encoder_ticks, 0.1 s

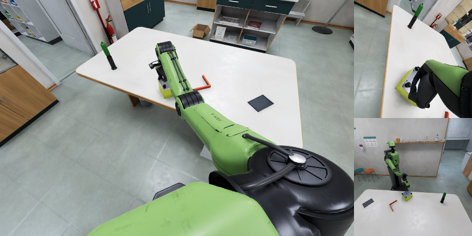R joints 57 2 50 -82 -12, 712 -186 922, -19 -14 -97, 97 14 -21, 0, tips 18 40 106, 19 53 107, 6 43 69, -10 41 61. Torso joints 691. Base. Head -22 56. Camera 116 -27 1435, 52 -21 -83, -38 -93 0
2701,2070,2622,1110,1909,0,18,40,106,19,53,107,6,43,69,-10,41,61,691,0,0,2048,1797,2685

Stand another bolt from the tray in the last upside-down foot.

2697,2070,2626,1115,1903,0,18,42,105,20,52,106,6,43,69,-10,41,61,691,0,0,2048,1797,2683
